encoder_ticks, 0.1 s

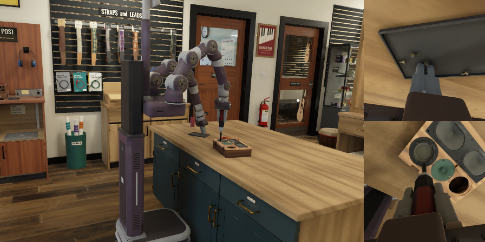R joints -10 29 21 105 0 25 -32, 422 -127 205, 0 0 -100, 66 -75 0, 31. L joints 9 53 48 60 -113 2 -63, 526 272 21, 33 9 -94, -24 97 0, 2. Torso joints 782. Base. Camera -626 -1690 554, 43 88 -19, 90 -43 3
1940,2375,2289,3245,2052,2331,1681,31,2151,2649,2594,2736,767,2067,1334,2,782,0,0,2048

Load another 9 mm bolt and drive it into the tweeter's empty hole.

1941,2377,2292,3246,2053,2324,1680,0,2153,2638,2583,2757,768,2067,1331,5,782,0,0,2048
